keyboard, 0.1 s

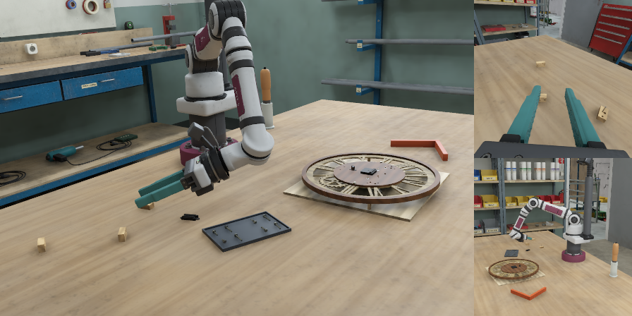R -205 355 861, -93 35 -5, -6 0 100, 40. Camera 428, -2 31 95, 100 6 0

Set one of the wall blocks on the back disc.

> a9 f9 s7
